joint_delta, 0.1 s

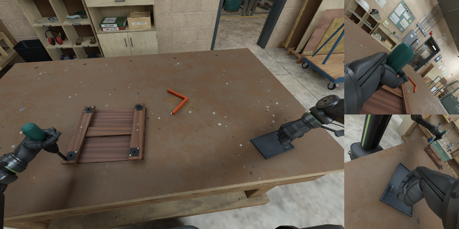R joints 79 68 -118 51 145 -81 -132, 404 -513 19, 0 1 -100, -14 99 1, 0, tips 15 34 90, 16 43 92, 5 37 59, -8 34 53, -18 33 48. L joints -13 27 28 108 111 -54 15, 446 306 184, 26 -97 -2, -96 -26 -5, 0, tips 12 -37 97, 18 -23 95, 6 -33 65, -8 -32 64, -19 -31 62. Torso joints 680. Base. Camera 128 -12 587, 65 -8 -75, -12 -99 0

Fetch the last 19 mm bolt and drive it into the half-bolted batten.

R501500500501499500502500t501502499i501498499m500500500r500500500l500500501 L502494500492506497494500t512481492i504518483m500499494r500498491l501498488 B500500500
